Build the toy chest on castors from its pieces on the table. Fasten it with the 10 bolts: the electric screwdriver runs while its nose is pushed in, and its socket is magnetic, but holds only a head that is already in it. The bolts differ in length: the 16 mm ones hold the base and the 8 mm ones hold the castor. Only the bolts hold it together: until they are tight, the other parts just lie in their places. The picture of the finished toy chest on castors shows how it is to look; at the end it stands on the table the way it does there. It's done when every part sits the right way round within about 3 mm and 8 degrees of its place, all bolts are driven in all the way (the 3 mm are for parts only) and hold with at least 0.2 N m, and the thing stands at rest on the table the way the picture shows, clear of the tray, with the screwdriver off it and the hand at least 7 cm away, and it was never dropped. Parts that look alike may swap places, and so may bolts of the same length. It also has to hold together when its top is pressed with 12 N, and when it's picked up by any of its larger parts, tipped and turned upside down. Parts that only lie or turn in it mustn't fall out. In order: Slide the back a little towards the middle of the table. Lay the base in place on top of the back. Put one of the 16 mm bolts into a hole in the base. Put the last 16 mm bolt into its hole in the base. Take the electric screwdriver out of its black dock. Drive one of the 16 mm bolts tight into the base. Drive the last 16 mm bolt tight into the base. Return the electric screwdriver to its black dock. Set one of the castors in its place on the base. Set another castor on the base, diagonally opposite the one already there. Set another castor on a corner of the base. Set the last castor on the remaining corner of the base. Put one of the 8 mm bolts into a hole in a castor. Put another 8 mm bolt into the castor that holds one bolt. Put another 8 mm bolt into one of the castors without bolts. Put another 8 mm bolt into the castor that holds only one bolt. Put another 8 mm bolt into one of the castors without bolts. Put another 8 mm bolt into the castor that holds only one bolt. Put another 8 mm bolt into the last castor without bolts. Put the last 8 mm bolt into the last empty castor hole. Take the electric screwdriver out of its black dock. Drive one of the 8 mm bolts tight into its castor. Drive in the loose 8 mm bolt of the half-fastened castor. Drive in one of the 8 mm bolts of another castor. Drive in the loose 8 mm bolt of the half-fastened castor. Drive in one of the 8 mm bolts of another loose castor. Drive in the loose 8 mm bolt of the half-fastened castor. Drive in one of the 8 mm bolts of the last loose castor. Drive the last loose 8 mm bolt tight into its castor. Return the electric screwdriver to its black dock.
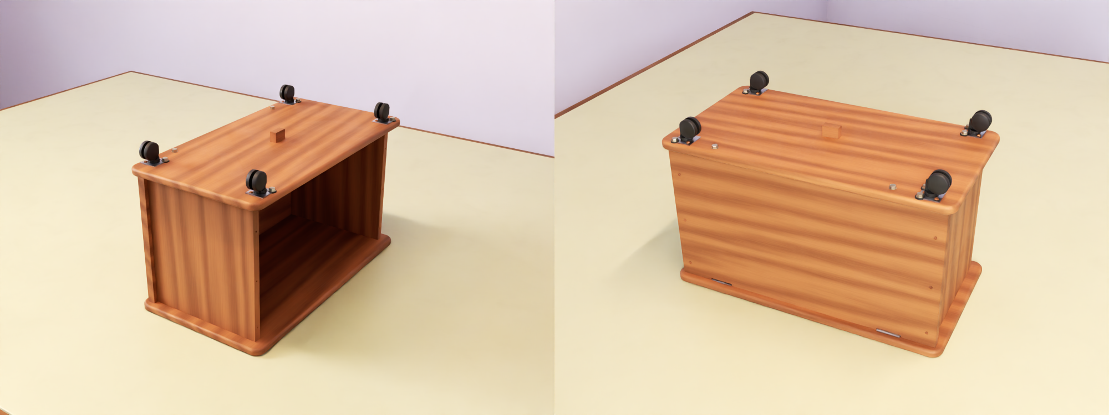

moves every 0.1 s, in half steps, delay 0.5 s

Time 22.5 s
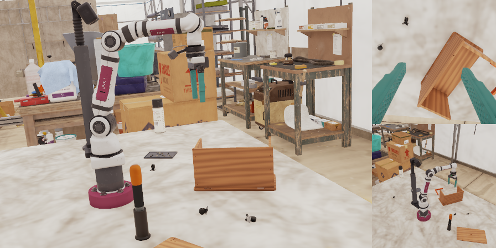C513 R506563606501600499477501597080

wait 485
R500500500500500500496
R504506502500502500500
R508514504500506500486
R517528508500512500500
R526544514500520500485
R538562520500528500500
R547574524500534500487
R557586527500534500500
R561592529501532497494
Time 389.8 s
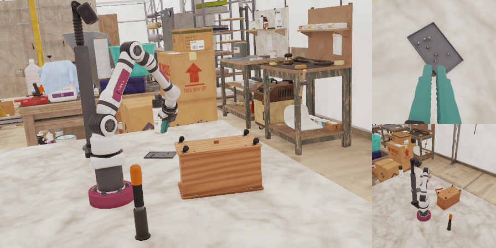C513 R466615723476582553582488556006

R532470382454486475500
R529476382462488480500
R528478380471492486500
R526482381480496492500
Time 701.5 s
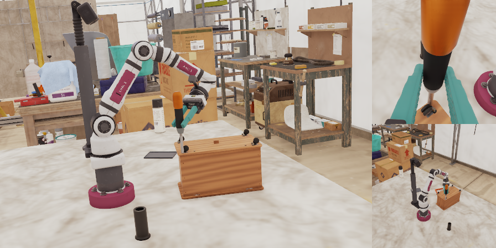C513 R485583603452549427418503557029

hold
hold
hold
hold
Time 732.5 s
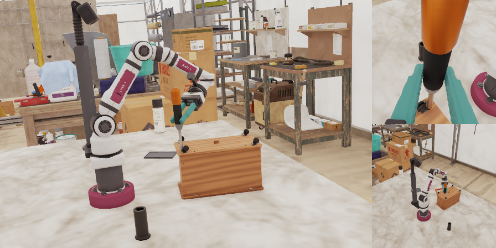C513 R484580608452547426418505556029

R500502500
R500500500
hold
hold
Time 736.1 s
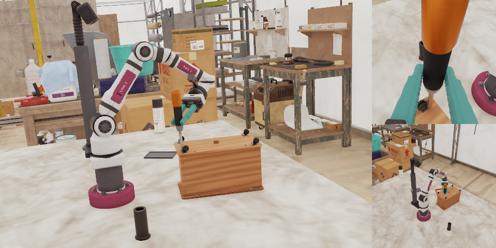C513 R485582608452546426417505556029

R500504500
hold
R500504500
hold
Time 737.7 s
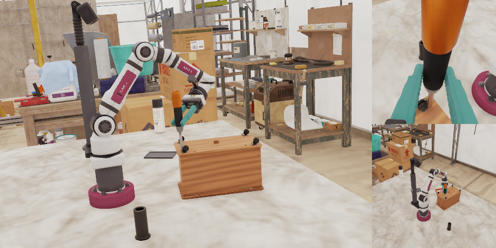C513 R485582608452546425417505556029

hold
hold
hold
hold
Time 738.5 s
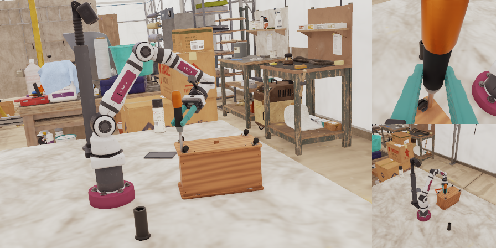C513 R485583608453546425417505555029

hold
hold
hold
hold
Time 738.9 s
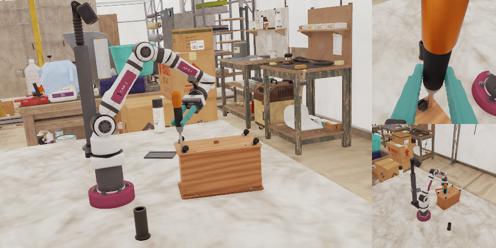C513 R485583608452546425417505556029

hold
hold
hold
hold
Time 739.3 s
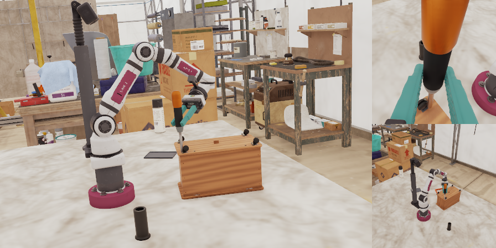C513 R485583608452546425417505556029

hold
hold
hold
hold
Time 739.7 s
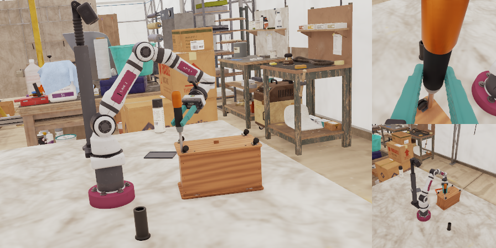C513 R485583608452546425417505556029

hold
hold
hold
hold
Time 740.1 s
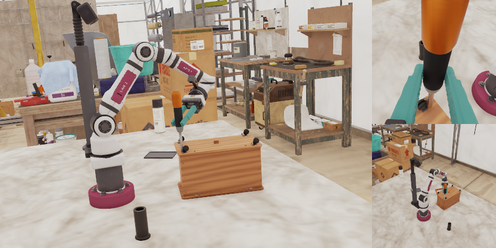C513 R485583608452546425417505556029

hold
hold
hold
hold
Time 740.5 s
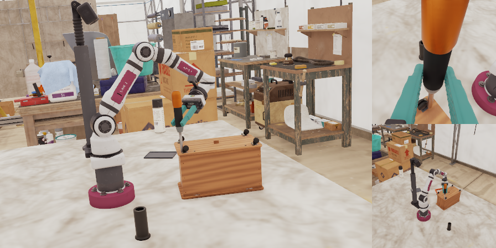C513 R485583608452546425417505556029

hold
hold
hold
hold
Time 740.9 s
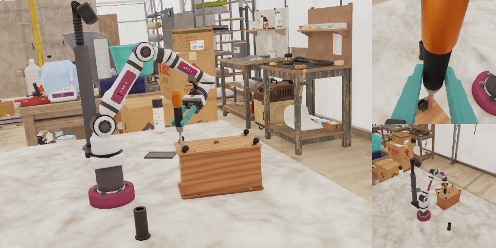C513 R485583608452546425417505556029

hold
hold
hold
hold
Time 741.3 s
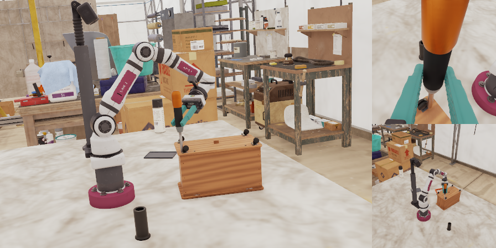C513 R485583608452546425417505556029

hold
hold
hold
hold
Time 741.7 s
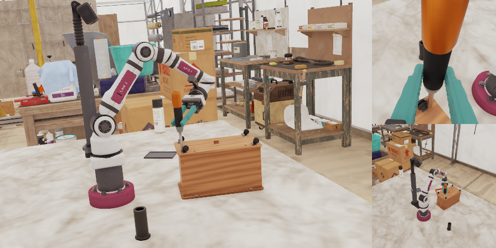C513 R485583608452546425417505556029

hold
hold
hold
hold
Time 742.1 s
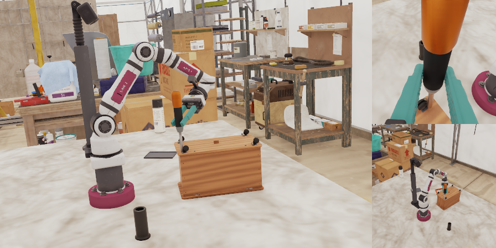C513 R485583608452546425417505556029

hold
hold
hold
hold
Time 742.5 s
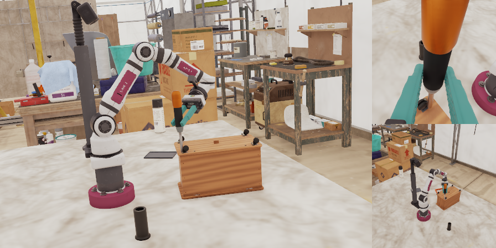C513 R485583608452546425417505556029

hold
hold
hold
hold
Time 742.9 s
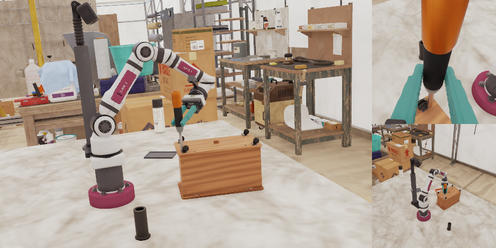C513 R485583608452546425417505556029

hold
hold
hold
hold
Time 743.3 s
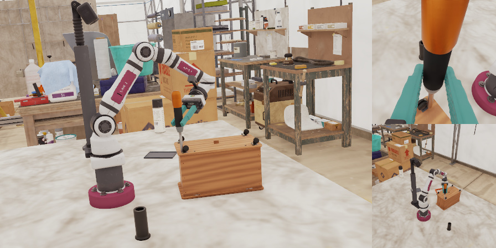C513 R485583608452546425417505556029

hold
hold
hold
hold
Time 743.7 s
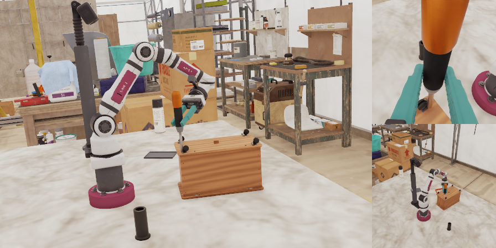C513 R485583608452546425417505556029

hold
hold
hold
hold
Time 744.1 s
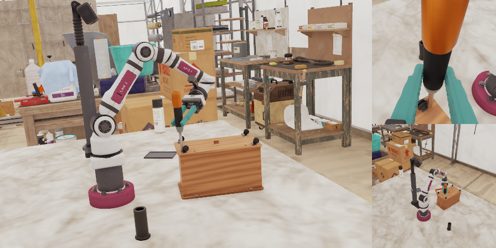C513 R485583608452546425417505556029

hold
hold
hold
hold
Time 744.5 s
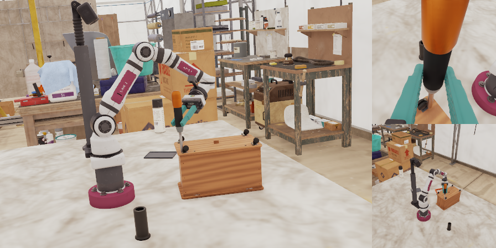C513 R485583608452546425417505556029

hold
hold
hold
R500502500
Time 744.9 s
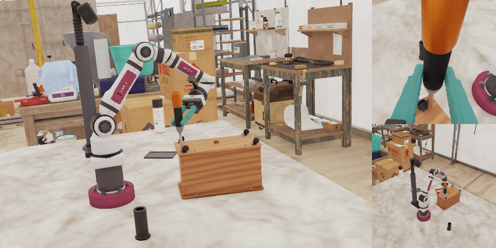C513 R485583608452546425417505556029

R500500500
R500498500
R499496498
R499496498
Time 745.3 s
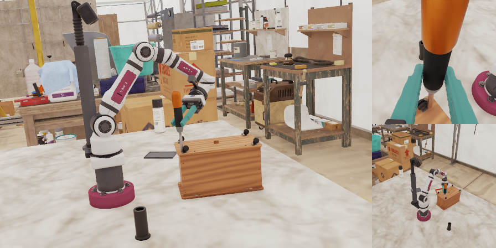C513 R485583608452546425417505556029

R500494500
R501490502
R500484500
R500480500
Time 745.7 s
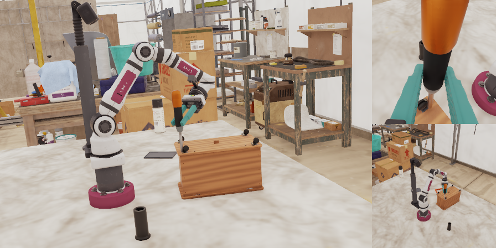C513 R485582608452546426417505556029

R503474501
R509468499500498500500
R522462500500494500500
R539458500500488500500
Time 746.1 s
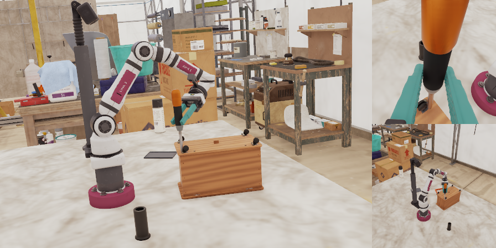C513 R485581608452547426417505556029

R562462502500482500500
R579470500500476500500
R598476499500472500500
R609480501502468499500
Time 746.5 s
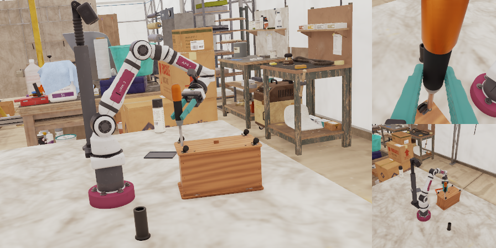C513 R485576608453547426417505556029

R615486502501466497500
R615492502499464498500
R618502503499464498500
R618510503499464498500
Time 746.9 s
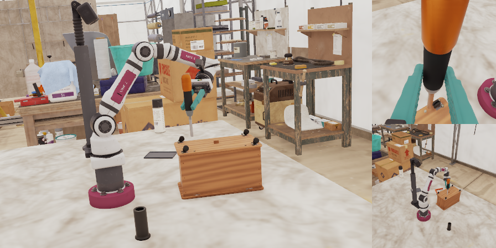C513 R497568608461548421412504546029

R613518503498466497500
R602524504496468498500
R583524505496474498500
R562522502499480498500
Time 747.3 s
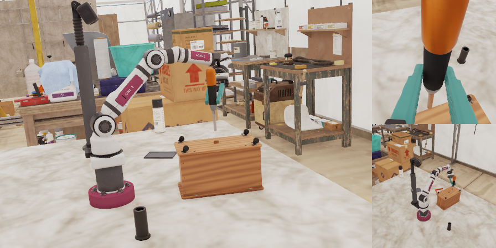C513 R517566608476549416404504529029

R540516502499486498500
R523512502
R511506502
hold
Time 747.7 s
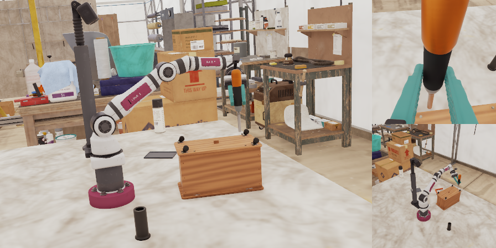C513 R542569608498548412400504505029

hold
hold
hold
hold
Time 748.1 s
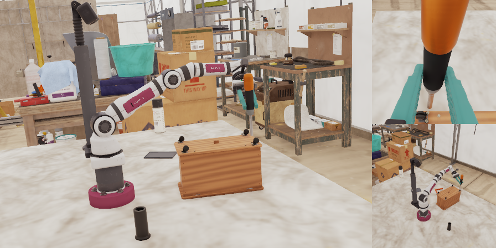C513 R551573609506547412400504495029

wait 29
R498498504500498500500
R498498508
R501500512497498499500
R500500514
R498498516497498499500
R498498516497496499500
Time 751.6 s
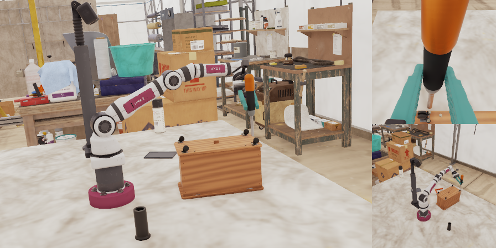C513 R552573609507547412400504495029

R499498513
R498498508
hold
hold
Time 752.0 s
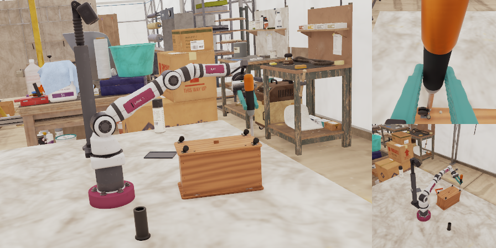C513 R552574611508546412400504493029

hold
hold
hold
hold
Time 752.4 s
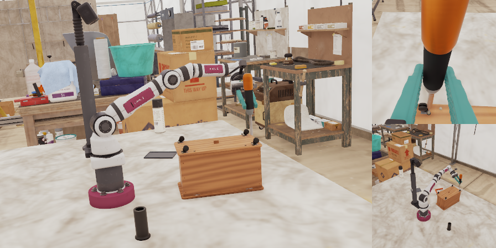C513 R551573614510545411400504491029

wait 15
R500500500
R498504501
R498510501
R499514503
R499516503
R499516503
R501514502
R501512502
R501508502
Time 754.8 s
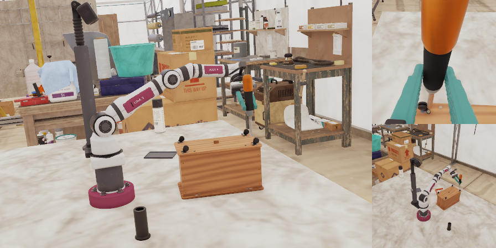C513 R551575614510545411400505492029

R498506501
hold
R500500500
hold
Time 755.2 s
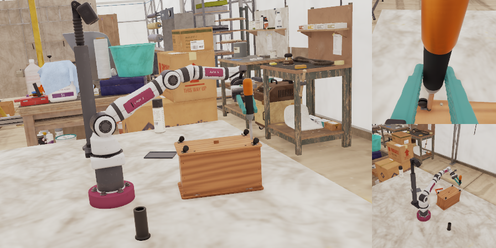C513 R551578614510545411400504492029

hold
hold
hold
hold
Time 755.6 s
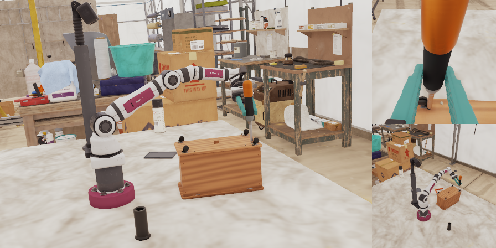C513 R551579614510545411400505491029

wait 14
R500500500
R500502500
R500504500
R500504500
hold
R500502500
R500504500
R500506500500500500500
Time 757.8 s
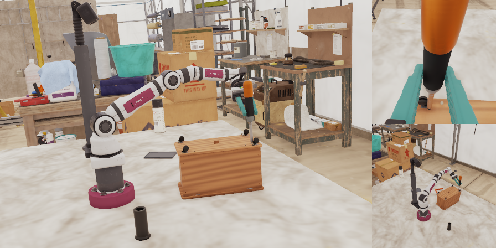C513 R551580614510545411400504491029

hold
hold
hold
hold
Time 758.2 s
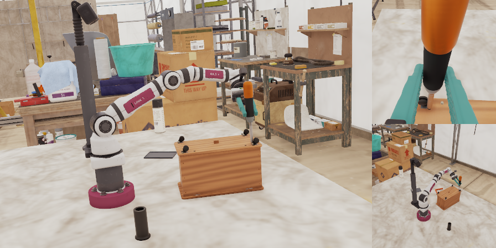C513 R551580614510545411400504491029

R501504497
hold
hold
R502502499
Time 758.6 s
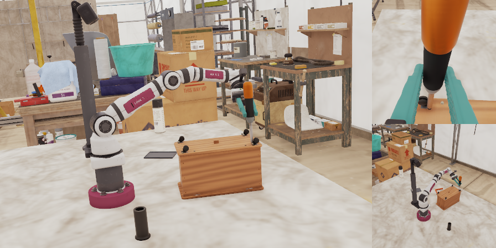C513 R551581614510544411400505491029

R503502501
hold
hold
R500502500
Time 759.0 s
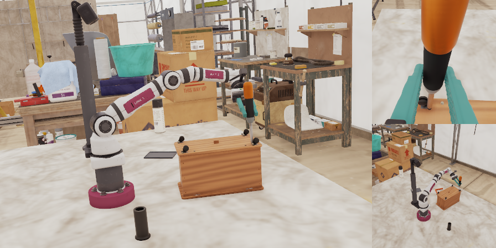C513 R552581614510545411400505491029

hold
hold
hold
hold
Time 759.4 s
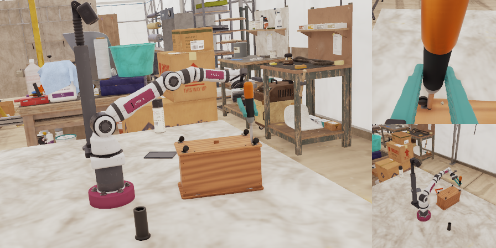C513 R552581614509545411400504491029

hold
hold
hold
R502504499
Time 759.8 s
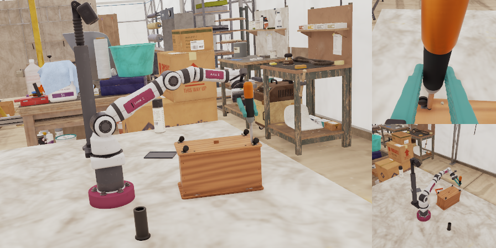C513 R552581614510544411400504491029

hold
R502502499
hold
hold
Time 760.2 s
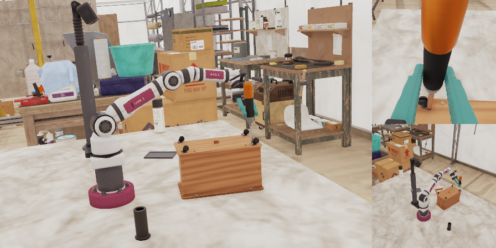C513 R552581614510545411400504491029

R501502502
hold
hold
hold
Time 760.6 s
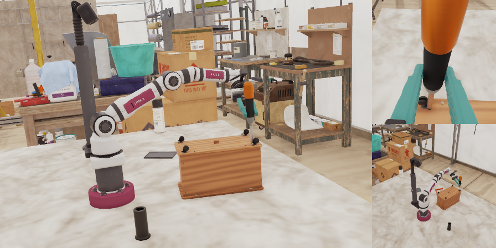C513 R552581614509545411400504491029

hold
hold
R500504500
hold
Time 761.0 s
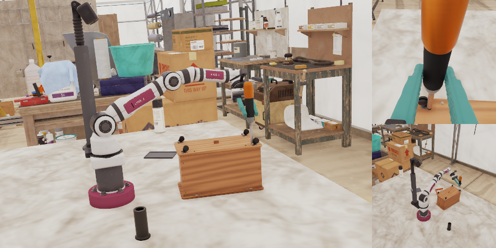C513 R552581614509544411400504491029

R500502500
hold
hold
hold
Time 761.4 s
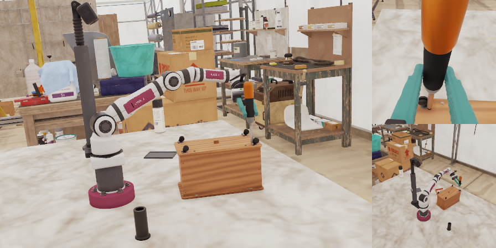C513 R552581614509544411400504491029

hold
hold
hold
hold
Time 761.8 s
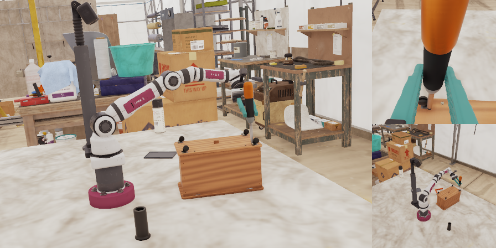C513 R552581614510544411400504491029

hold
hold
R500504500
hold
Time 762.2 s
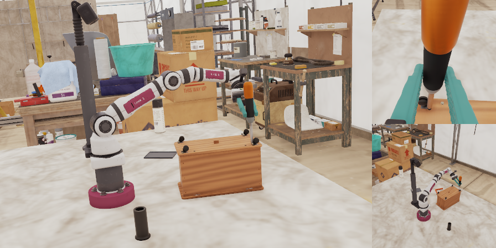C513 R552581614510544411400504491029

hold
R502502499
hold
R500500500
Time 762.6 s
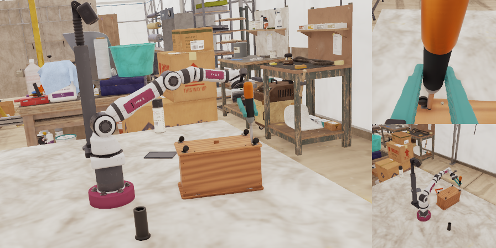C513 R552581614510544411400504491029

hold
hold
hold
hold
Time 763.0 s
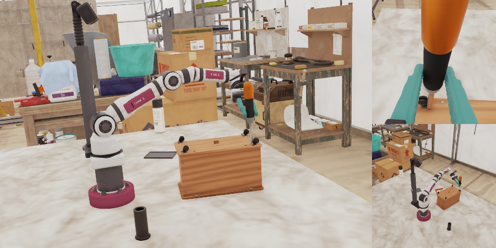C513 R552581614509545411400504491029

R501500502
hold
R500500500
hold
